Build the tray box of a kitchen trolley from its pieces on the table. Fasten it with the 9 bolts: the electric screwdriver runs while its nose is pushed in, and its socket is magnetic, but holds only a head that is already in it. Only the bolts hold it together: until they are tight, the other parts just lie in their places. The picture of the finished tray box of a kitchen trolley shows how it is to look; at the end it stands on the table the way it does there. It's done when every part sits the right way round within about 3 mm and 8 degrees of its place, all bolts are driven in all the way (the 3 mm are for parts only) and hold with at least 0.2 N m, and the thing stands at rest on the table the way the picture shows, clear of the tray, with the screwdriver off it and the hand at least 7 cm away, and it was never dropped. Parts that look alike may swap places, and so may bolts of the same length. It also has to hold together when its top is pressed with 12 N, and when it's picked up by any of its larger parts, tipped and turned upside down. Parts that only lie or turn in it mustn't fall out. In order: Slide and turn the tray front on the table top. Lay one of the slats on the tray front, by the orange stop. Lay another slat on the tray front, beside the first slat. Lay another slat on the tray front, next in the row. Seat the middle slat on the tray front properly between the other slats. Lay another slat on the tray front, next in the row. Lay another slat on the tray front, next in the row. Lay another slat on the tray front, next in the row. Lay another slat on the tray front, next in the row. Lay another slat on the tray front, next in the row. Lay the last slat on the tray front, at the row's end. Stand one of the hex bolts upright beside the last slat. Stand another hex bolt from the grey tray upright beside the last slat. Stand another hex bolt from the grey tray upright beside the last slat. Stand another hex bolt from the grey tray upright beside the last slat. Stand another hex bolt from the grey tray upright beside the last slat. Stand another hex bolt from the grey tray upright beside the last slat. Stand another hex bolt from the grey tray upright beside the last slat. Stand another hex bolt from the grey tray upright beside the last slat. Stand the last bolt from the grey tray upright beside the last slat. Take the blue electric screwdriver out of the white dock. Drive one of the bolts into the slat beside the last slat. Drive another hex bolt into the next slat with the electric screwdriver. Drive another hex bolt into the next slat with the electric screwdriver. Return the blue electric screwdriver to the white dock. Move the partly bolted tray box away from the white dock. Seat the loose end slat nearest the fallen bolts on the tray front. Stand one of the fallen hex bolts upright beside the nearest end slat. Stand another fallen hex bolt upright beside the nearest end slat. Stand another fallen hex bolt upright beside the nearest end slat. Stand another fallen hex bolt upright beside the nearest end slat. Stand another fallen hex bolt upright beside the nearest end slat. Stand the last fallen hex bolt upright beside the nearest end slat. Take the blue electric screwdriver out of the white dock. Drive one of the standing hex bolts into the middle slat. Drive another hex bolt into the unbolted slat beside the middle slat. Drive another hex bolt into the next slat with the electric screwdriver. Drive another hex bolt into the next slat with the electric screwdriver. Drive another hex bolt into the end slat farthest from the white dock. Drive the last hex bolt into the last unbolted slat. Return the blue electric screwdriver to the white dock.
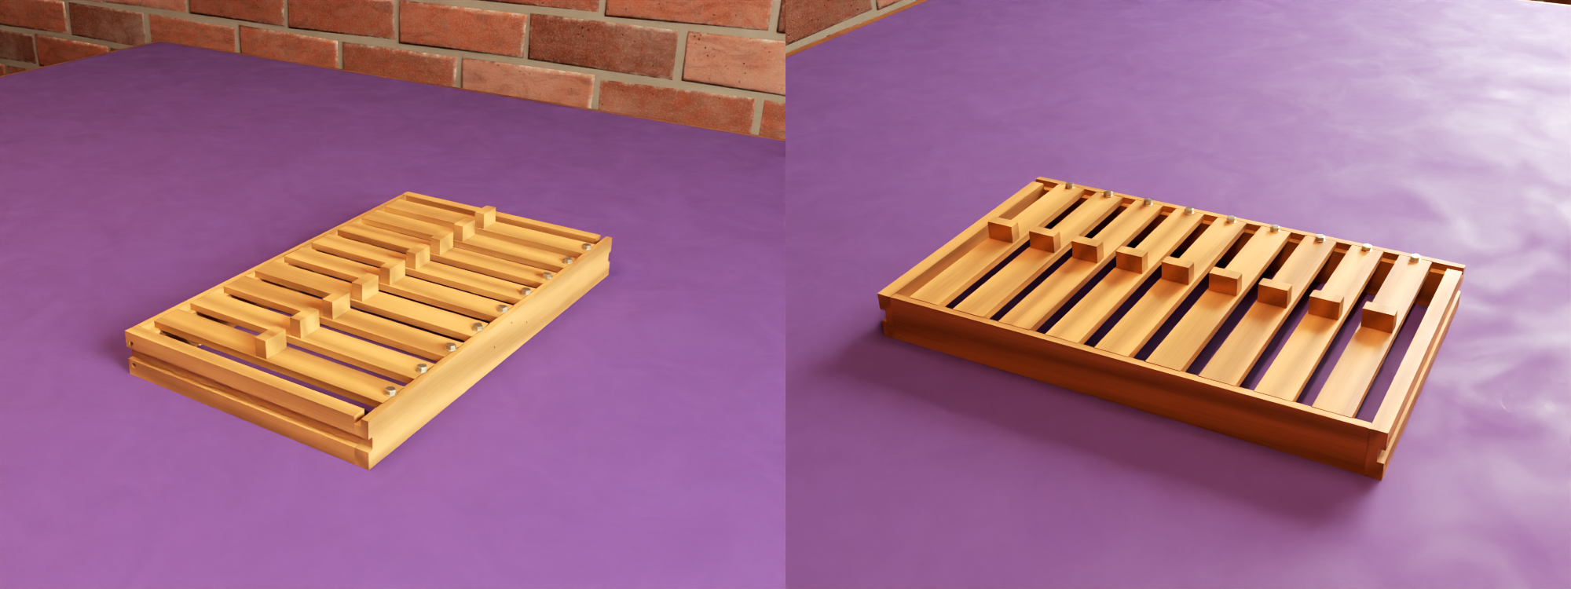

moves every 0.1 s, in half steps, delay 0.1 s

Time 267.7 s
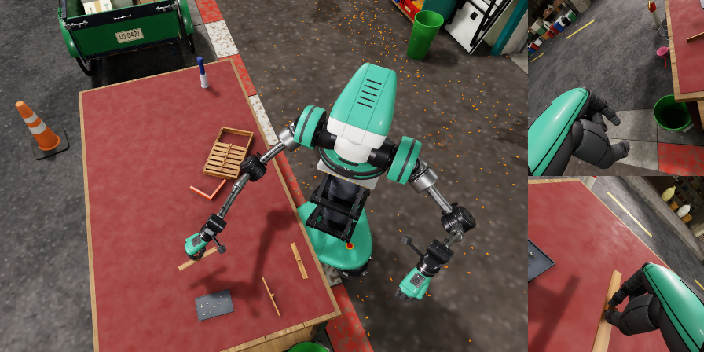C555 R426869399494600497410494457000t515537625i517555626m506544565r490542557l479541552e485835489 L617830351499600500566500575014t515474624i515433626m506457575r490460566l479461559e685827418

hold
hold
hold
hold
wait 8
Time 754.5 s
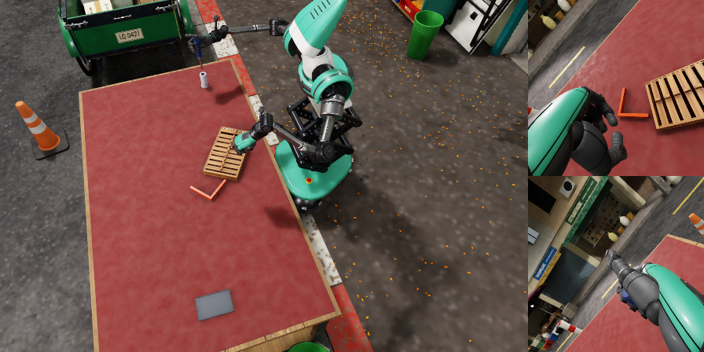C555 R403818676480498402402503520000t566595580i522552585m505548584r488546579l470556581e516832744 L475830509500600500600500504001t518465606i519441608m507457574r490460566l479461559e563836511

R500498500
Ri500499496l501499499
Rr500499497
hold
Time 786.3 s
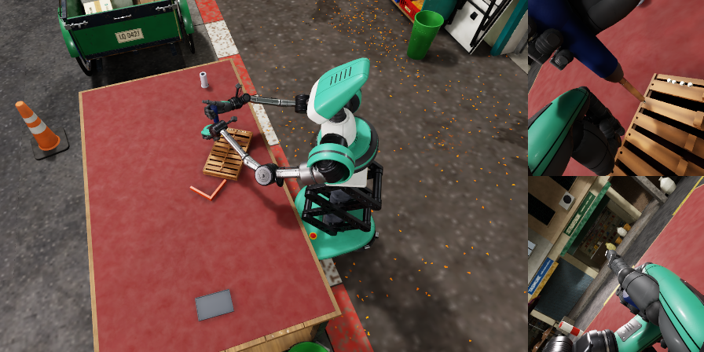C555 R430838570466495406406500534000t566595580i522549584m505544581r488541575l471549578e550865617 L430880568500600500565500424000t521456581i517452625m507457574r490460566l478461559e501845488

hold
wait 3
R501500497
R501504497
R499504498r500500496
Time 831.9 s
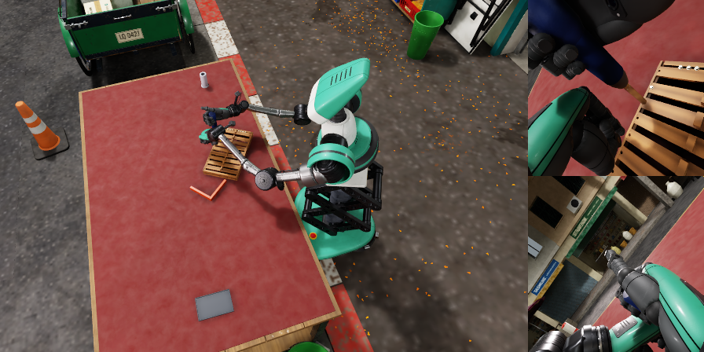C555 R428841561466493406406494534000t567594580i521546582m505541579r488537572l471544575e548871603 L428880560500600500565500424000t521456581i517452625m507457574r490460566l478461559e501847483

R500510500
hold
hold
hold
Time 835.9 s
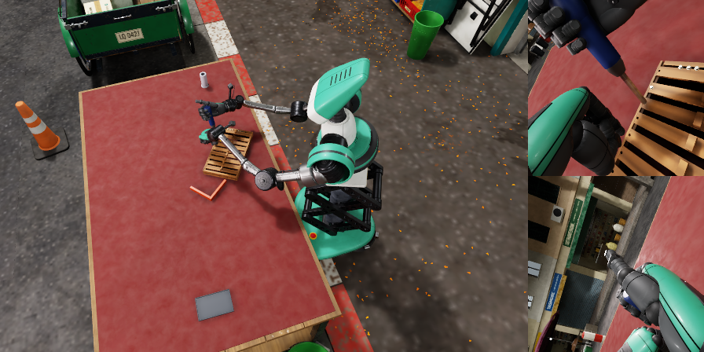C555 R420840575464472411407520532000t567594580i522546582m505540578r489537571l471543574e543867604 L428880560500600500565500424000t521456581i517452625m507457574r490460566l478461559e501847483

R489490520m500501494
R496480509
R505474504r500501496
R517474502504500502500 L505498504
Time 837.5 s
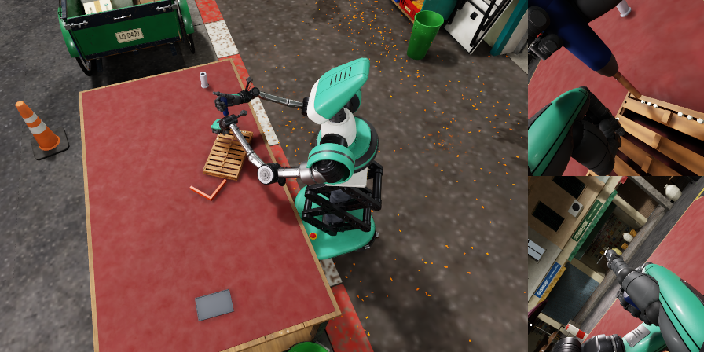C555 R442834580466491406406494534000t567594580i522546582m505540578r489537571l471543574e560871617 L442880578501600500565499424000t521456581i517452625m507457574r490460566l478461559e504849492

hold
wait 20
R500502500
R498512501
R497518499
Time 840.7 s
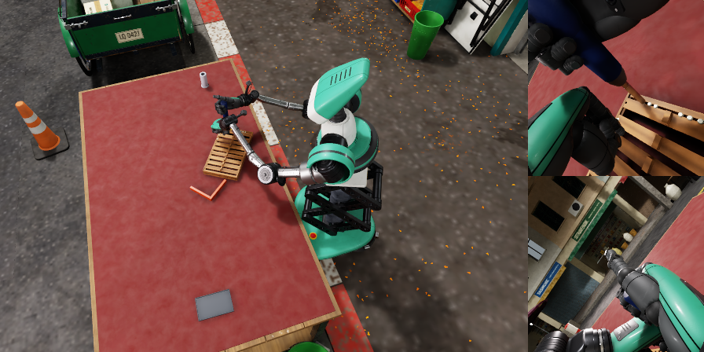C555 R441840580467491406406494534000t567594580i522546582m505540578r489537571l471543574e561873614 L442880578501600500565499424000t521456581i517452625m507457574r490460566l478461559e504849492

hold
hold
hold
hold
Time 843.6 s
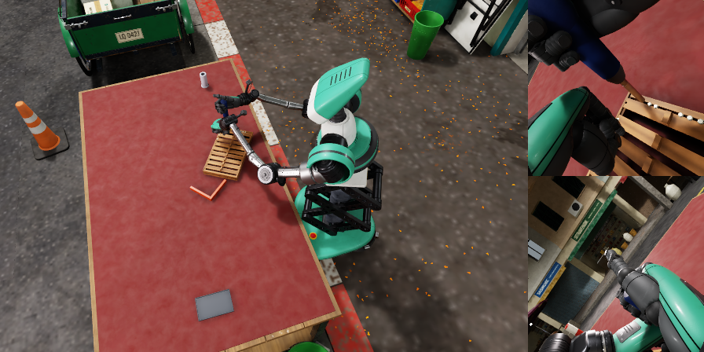C555 R441838580466491406406494534000t567594580i522546582m505540578r489537571l471543574e561873615 L442880578501600500565499424000t521456581i517452625m507457574r490460566l478461559e504849492

R500482500
R502482499
R502484499
R502484499
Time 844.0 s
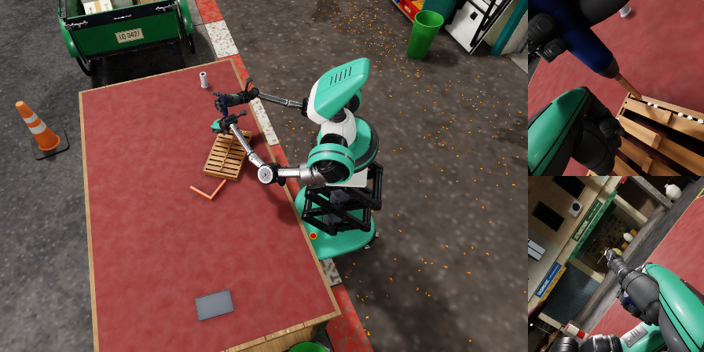C555 R441835580467491406406494534000t567594580i522546582m505540578r489537571l471543574e560871616 L442880578501600500565499424000t521456581i517452625m507457574r490460566l478461559e504849492

R502484499
hold
hold
hold
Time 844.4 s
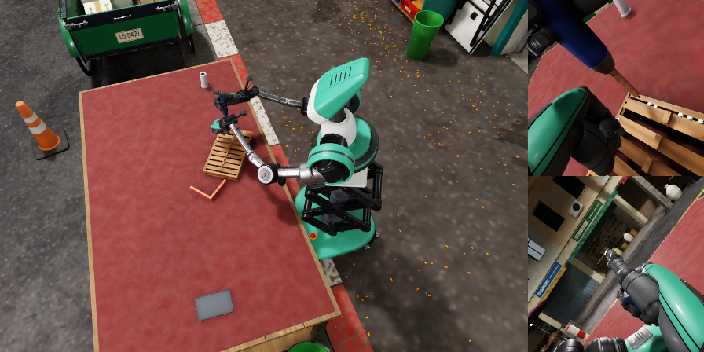C555 R441833580467491406406494534000t567594580i522546582m505540578r489537571l471543574e559870617 L442880578501600500565499424000t521456581i517452625m507457574r490460566l478461559e504849492

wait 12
R499498498 L500498496
R493498488 L491498484
R486496471e485496495 L482498469
R473496449 L466498446e490498462
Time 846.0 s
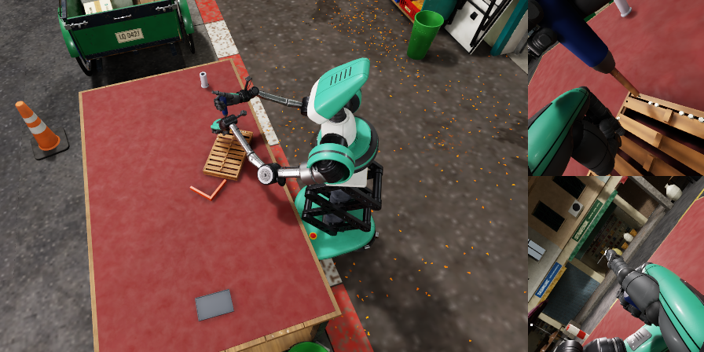C555 R441833579467491406406494534000t567594580i522546582m505540578r489537571l471543574e559870617 L441880577501600500565499424000t521456581i517452625m507457574r490460566l478461559e504849491

R461496432501502502500 L455498427501500502500
R456494424r500501496 L450498418
R458494423 L452500421
R464500433 L462500439
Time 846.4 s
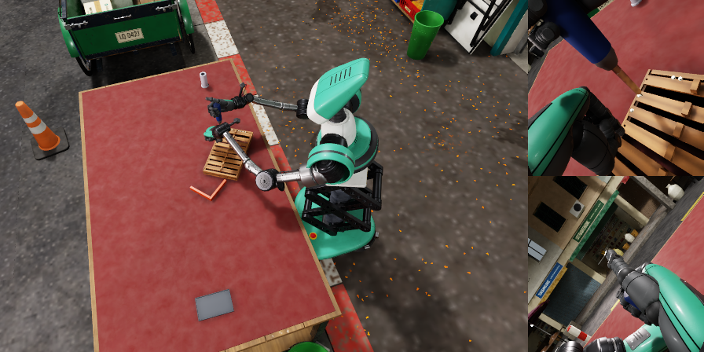C555 R433832566466490406406494534000t567594580i522546582m505540578r489536571l471543574e551869611 L432880562500600500565500424000t521456581i517452625m507457574r490460566l478461559e502849482

R471506450 L474498459
R484508472 L489498481
R494506490503500501500
R499504498
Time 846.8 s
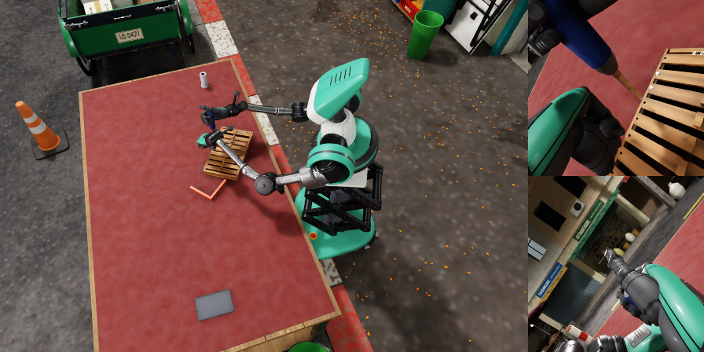C555 R427833554466490406406493534000t567594580i522546582m505540578r489536571l471543574e545868604 L426880553500600501565500424000t521456581i517452625m507457574r490460566l478461559e501848478

hold
hold
hold
hold
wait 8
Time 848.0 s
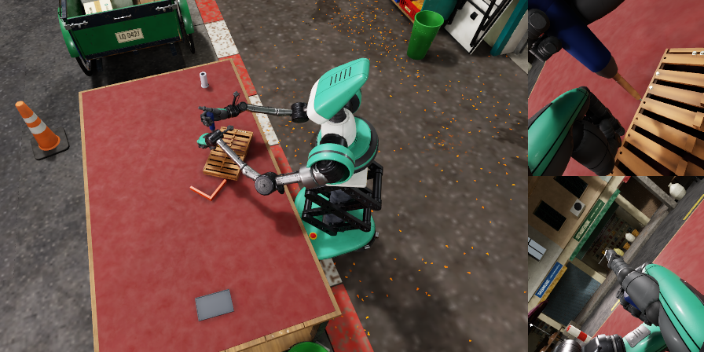C555 R426834554466491406406493534000t567594580i522546582m505540578r489536571l471543574e545868604 L426880553500600500565500424000t521456581i517452625m507457574r490460566l478461559e501848478

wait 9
R503500501
R504506500
R504512500
R502512499
R502510499
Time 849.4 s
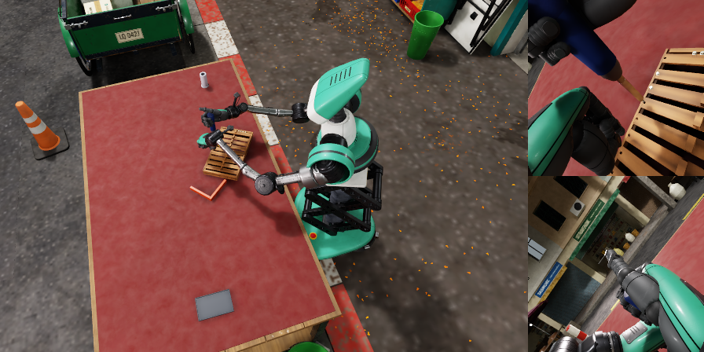C555 R427836554466491406406493534000t567594580i522546582m505540578r489536571l471543574e545869604 L426880553500600500565500424000t521456581i517452625m507457574r490460566l478461559e501848478

R502510499
R502506499
hold
hold
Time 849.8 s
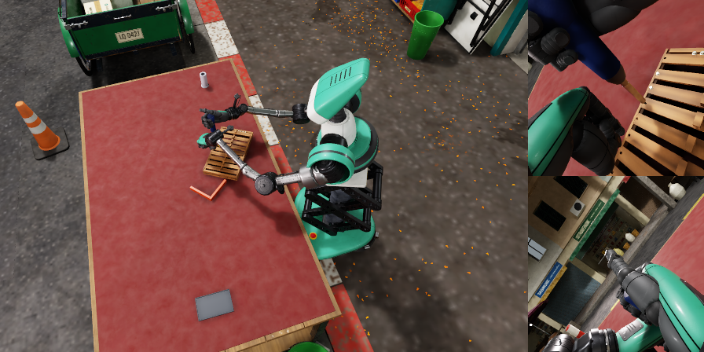C555 R427838554466491406406493534000t567594580i522546582m505540578r489536571l471543574e546870603 L426880553500600500565500424000t521456581i517452625m507457574r490460566l478461559e501848478

hold
hold
hold
hold
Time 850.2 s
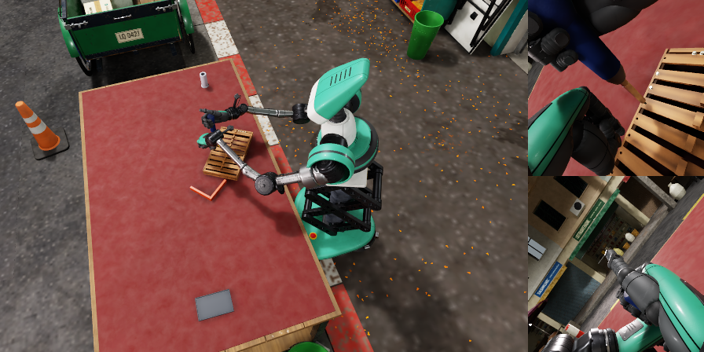C555 R427838554466491406406493534000t567594580i522546581m505540578r489536571l471543574e546869603 L426880553500600500565500424000t521456581i517452625m507457574r490460566l478461559e501848478

hold
R500496500
R498494501
R495494503
R495494503
hold
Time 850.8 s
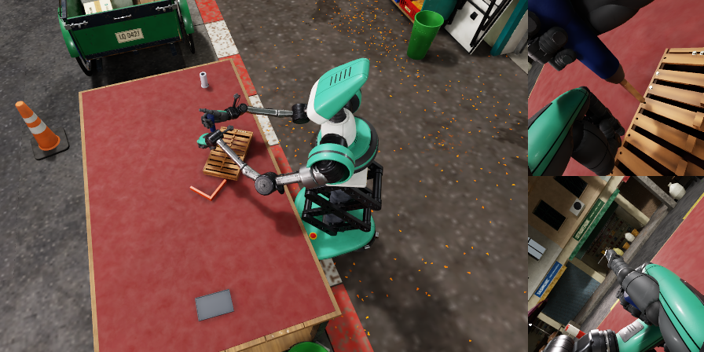C555 R426837554466491406406493534000t567594580i522546581m505540578r489536571l471543574e545869603 L426880553500600500565500424000t521456581i517452625m507457574r490460566l478461559e501848478

hold
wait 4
R500498500
R500502500
R500504500
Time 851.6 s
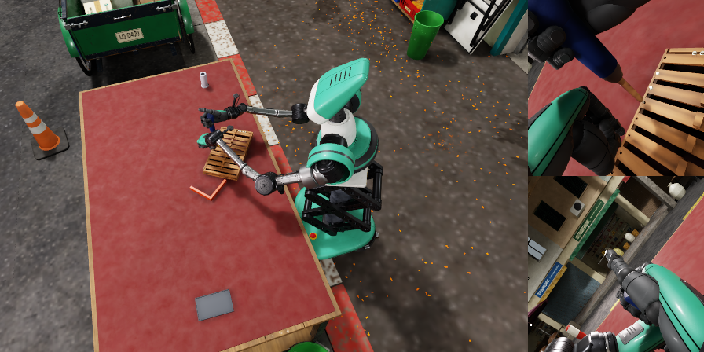C555 R426837555466491406406493534000t567594580i522546581m505540578r489536571l471543574e545869603 L426880553500600500565500424000t521456581i517452625m507457574r490460566l478461559e501848478

hold
R502502499
hold
hold
hold
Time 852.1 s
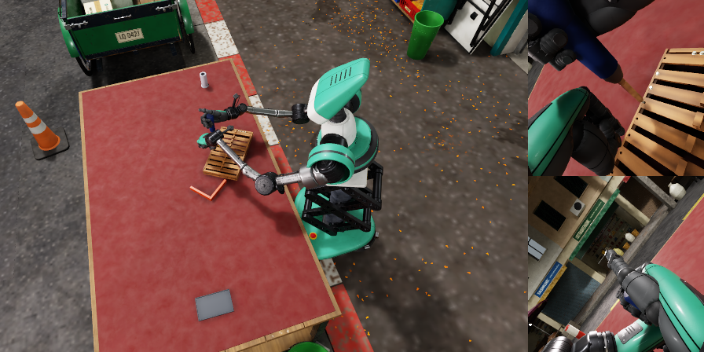C555 R426838554466491406406493534000t567594580i522546581m505540578r489536571l471543574e545869603 L426880553500600500565500424000t521456581i517452625m507457574r490460566l478461559e501848478

hold
R500500500
R500496500
R500494500
hold
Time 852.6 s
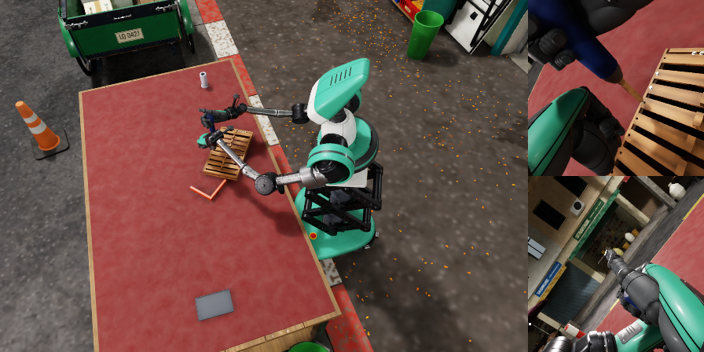C555 R426838554466491406406493534000t567594580i522546581m505540578r489536571l471543574e545869603 L426880553500600500565500424000t521456581i517452625m507457574r490460566l478461559e501848478

hold
hold
hold
R500498500500500500500
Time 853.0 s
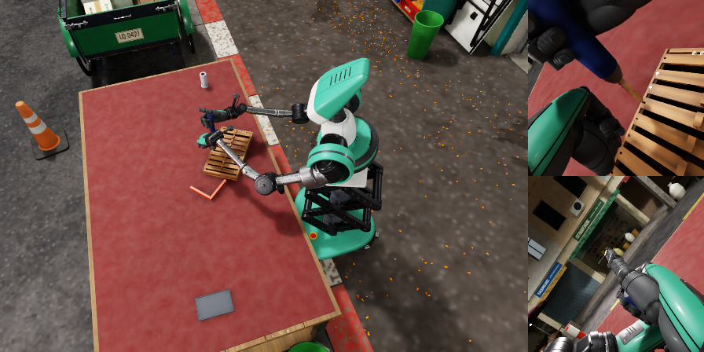C555 R426837554466491406406493534000t567594580i522546581m505540578r489536571l471543574e545869603 L426880553500600500565500424000t521456581i517452625m507457574r490460566l478461559e501848478

hold
hold
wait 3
R503500501
R501502502
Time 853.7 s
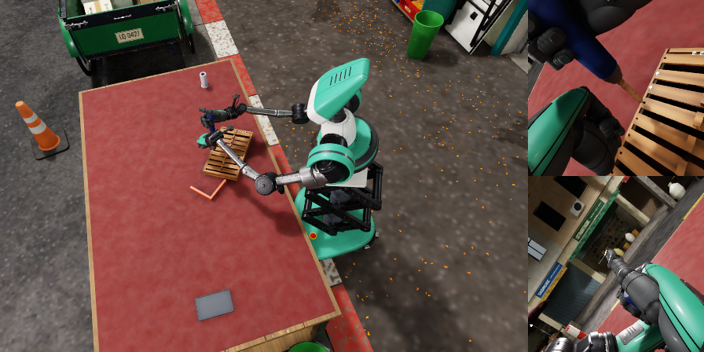C555 R426837554466490406406493534000t567594580i522546581m505540578r489536571l471543574e545869602 L426880553500600500565500424000t521456581i517452625m507457574r490460566l478461559e501848478

R501502502
hold
hold
hold
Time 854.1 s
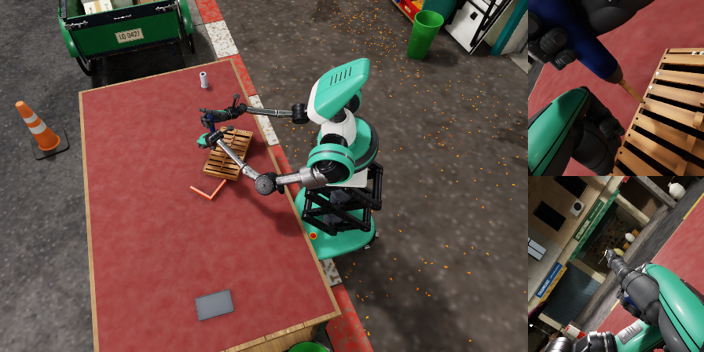C555 R426838555466490406406493534000t567595580i522546581m505540578r489536571l471543574e545869602 L426880553500600500565500424000t521456581i517452625m507457574r490460566l478461559e501848478

hold
hold
R500500500
R500496500
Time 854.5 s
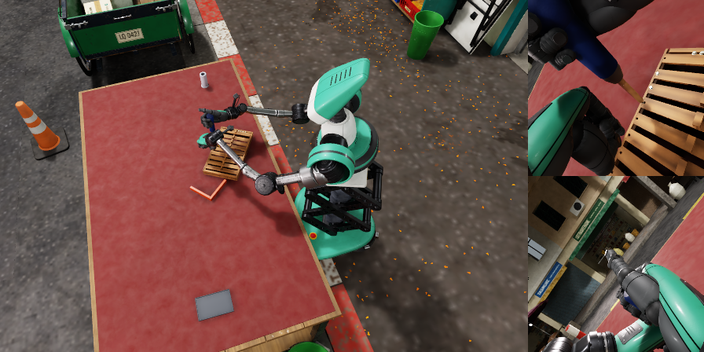C555 R426838555466491406406493534000t567595580i522546581m505540578r489536571l471543574e545869602 L426880553500600500565500424000t521456581i517452625m507457574r490460566l478461559e501848478

R500494500
R501494502
R501494502
hold
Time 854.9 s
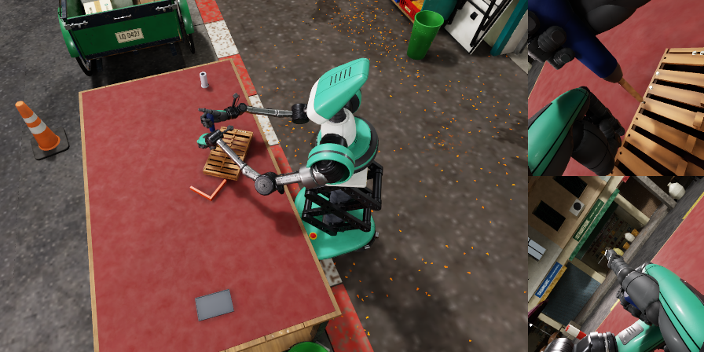C555 R426837555466490406406493534000t567595580i522546581m505540577r489536571l471543574e545869603 L426880553500600500565500424000t521456581i517452625m507457574r490460566l478461559e501848478

hold
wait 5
R502500499
R503504501
hold
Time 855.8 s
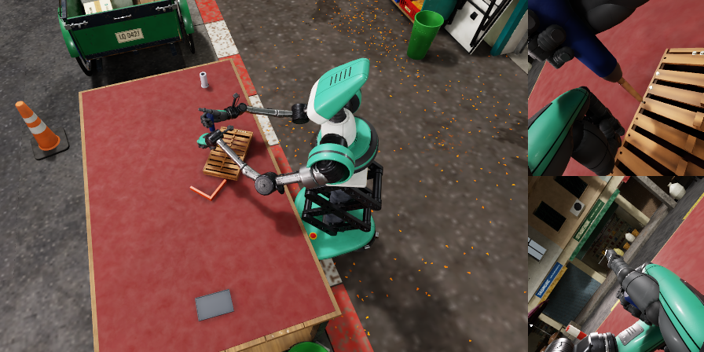C555 R426837555466490406406493534000t567595580i522546581m505540577r489536571l471543574e545869603 L426880553500600500565500424000t521456581i517452625m507457574r490460566l478461559e501848478

R500502500
hold
hold
hold
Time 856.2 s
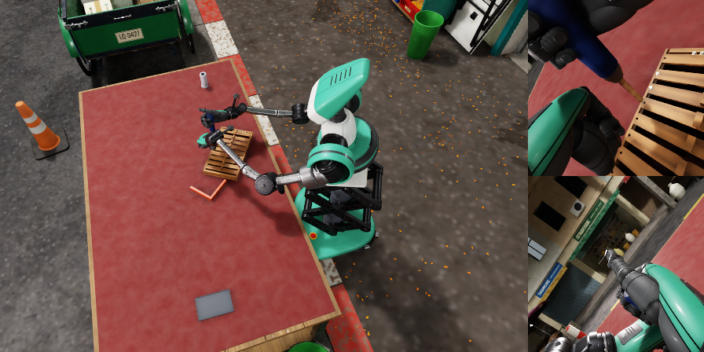C555 R426837555466490406406493534000t567595580i522546581m505540577r489536571l471543574e545869602 L426880553500600500565500424000t521456581i517452625m507457574r490460566l478461559e501848478

hold
hold
R501498502
R501494502
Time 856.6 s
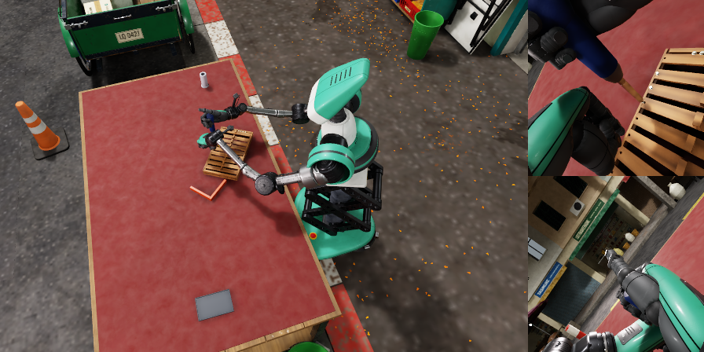C555 R426838555466491406406493534000t567595580i522546581m505540577r489536571l471543574e545869603 L426880553500600500565500424000t521456581i517452625m507457574r490460566l478461559e501848478

R500490500
R502486499
R502486499e498492508
R500486500
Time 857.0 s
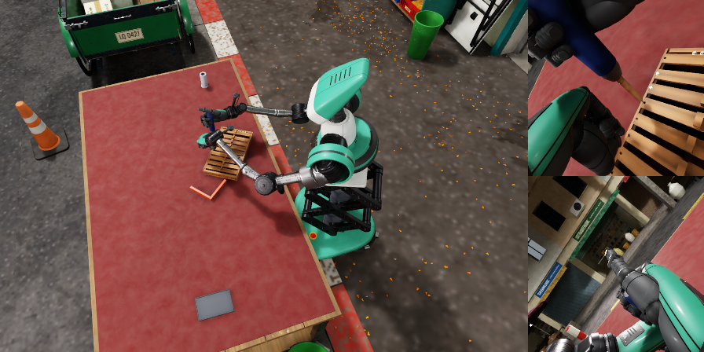C555 R426836555466490406406493534000t567595580i522546581m505540577r489536571l471543574e545868603 L426880553500600500565500424000t521456581i517452625m507457574r490460566l478461559e501848478

R500486500
R502490499
R502492499
hold
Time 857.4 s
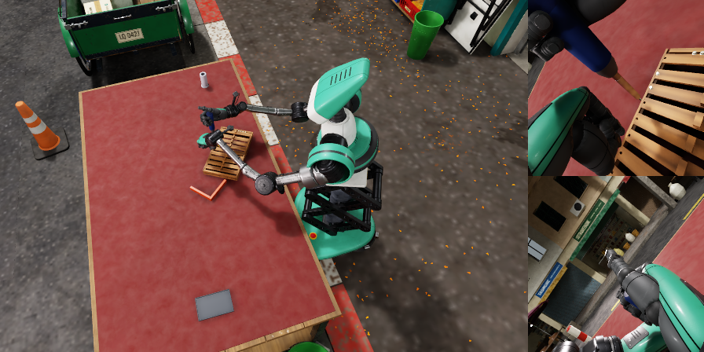C555 R426834555466490406406493534000t567595580i522546581m505540577r489536571l471543574e544868604 L426880553500600500565500424000t521456581i517452625m507457574r490460566l478461559e501848478

hold
hold
hold
hold
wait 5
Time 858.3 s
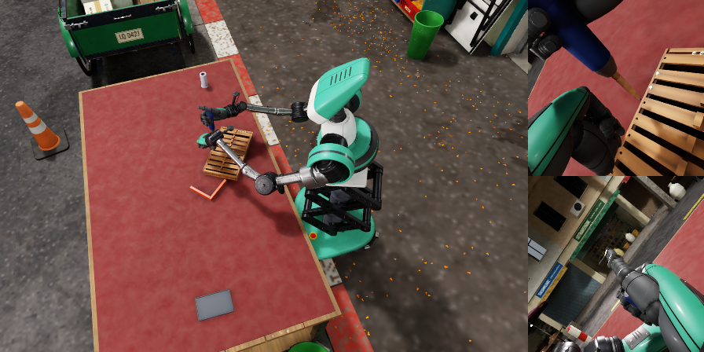C555 R426834555466490406406493534000t567595580i522546581m505540577r489536571l471543574e544867604 L426880553500600500565500424000t521456581i517452625m507457574r490460566l478461559e501848478

hold
hold
hold
hold
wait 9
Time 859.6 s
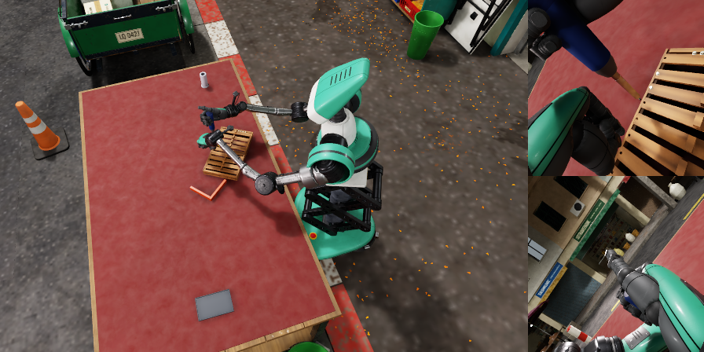C555 R426834555466490406406493534000t567595580i522546581m505540577r489536571l471543574e544867604 L426880553500600500565500424000t521456581i517452625m507457574r490460566l478461559e501848478

R502506499
R502512499
R500510500
hold
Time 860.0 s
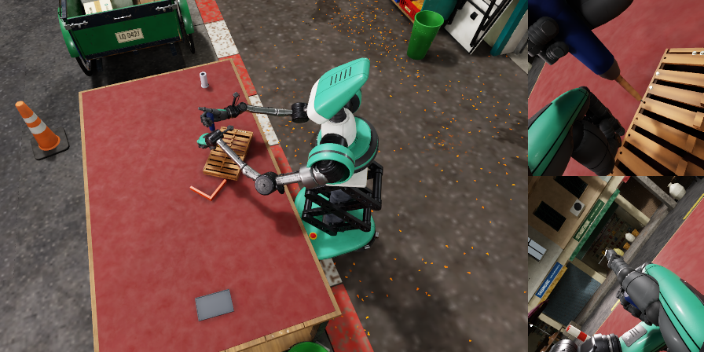C555 R426836555466490406406493534000t567595580i522546581m505540577r489536571l471543574e545868604 L426880553500600500565500424000t521456581i517452625m507457574r490460566l478461559e501848478

hold
hold
hold
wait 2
R502502499
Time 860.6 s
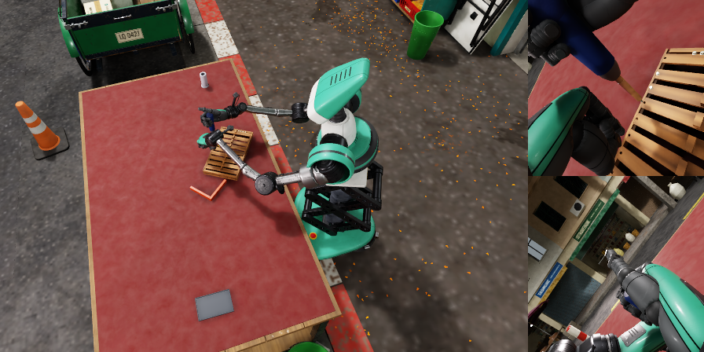C555 R426836555466490406406493534000t567595580i522546581m505540577r489536571l471543574e545868603 L426880553500600500565500424000t521456581i517452625m507457574r490460566l478461559e501848478

R500506500
R500504500
hold
hold
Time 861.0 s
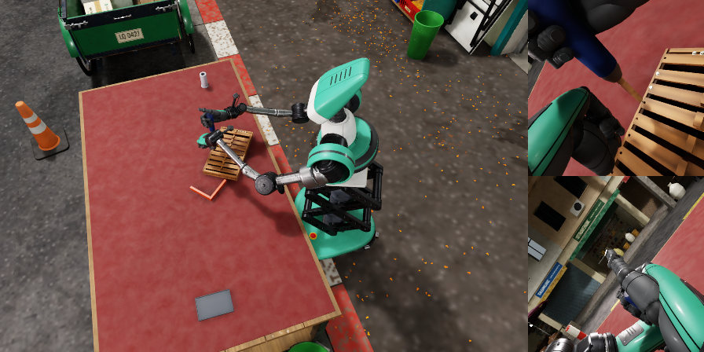C555 R426837555466490406406493534000t567595580i522546581m505540577r489536571l471543574e545868603 L426880553500600500565500424000t521456581i517452625m507457574r490460566l478461559e501848478

R503498501
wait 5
R502500499
R502504499
hold
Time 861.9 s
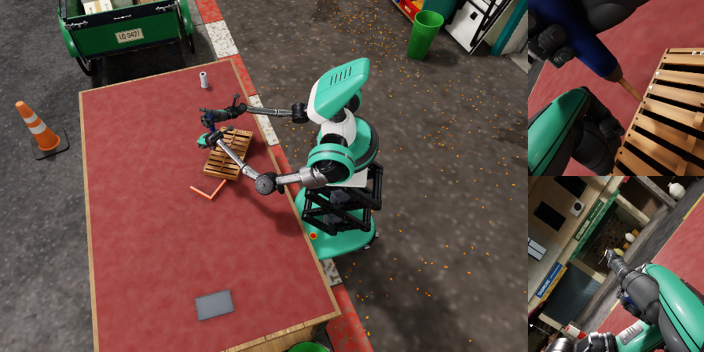C555 R426837555466490406406493534000t567595580i522546581m505540577r489536571l471543574e545869603 L426880553500600500565500424000t521456581i517452625m507457574r490460566l478461559e501848478

hold
hold
hold
hold
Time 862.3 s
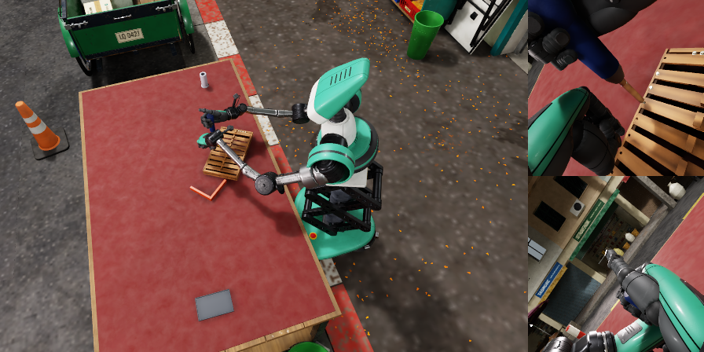C555 R426838555466490406406493534000t567595580i522546581m505540577r489536571l471543574e545869603 L426880553500600500565500424000t521456581i517452625m507457574r490460566l478461559e501848478

hold
hold
hold
R502500499
R500502500
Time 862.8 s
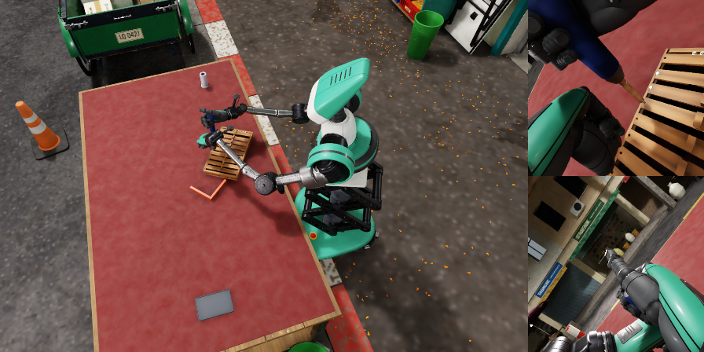C555 R426838555466490406406493534000t567595580i522546581m505540577r489536571l471543574e545869603 L426880553500600500565500424000t521456581i517452625m507457574r490460566l478461559e501848478

R500502500
hold
R502500499
hold
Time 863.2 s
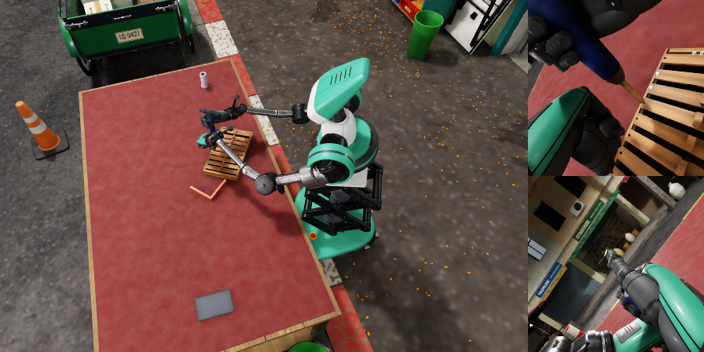C555 R426839555466490406406493534000t567595580i522546581m505540577r489536571l471543574e546869603 L426880553500600500565500424000t521456581i517452625m507457574r490460566l478461559e501848478

hold
hold
hold
hold
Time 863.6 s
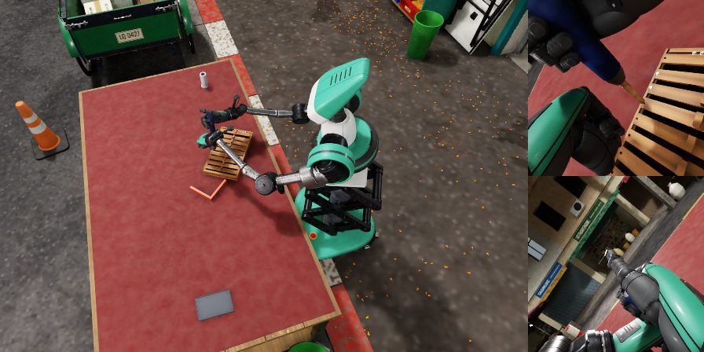C555 R426839555466490406406493534000t567595580i522546581m505540577r489536571l471543574e546869602 L426880553500600500565500424000t521456581i517452625m507457574r490460566l478461559e501848478

hold
R500502500
R500504500
hold
hold
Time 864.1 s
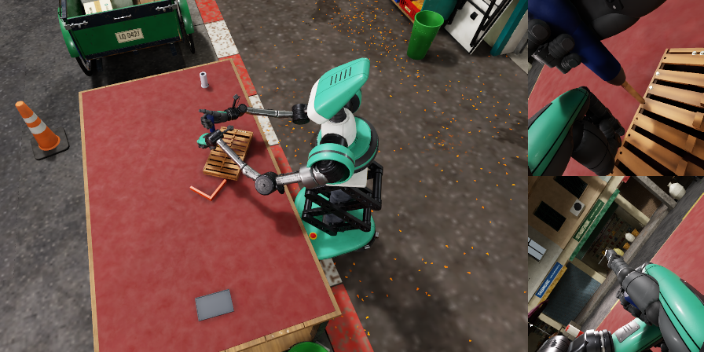C555 R426839555466490406406493534000t567595580i522546581m505540577r489536571l471543574e546869602 L426880553500600500565500424000t521456581i517452625m507457574r490460566l478461559e501848478

hold
hold
hold
hold
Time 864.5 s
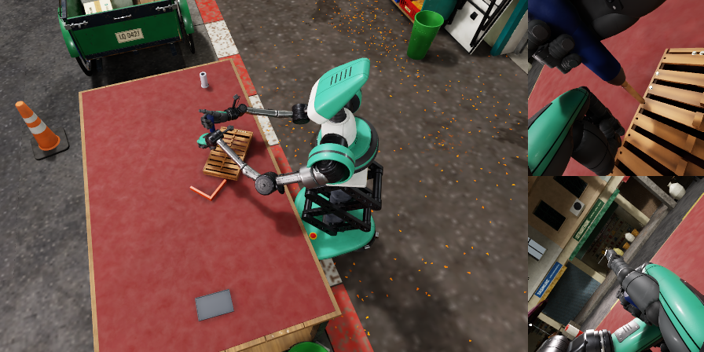C555 R426839555466491406406493534000t567595580i522546581m505540577r489536571l471543574e546869602 L426880553500600500565500424000t521456581i517452625m507457574r490460566l478461559e501848478

hold
R500496500
R500494500
hold
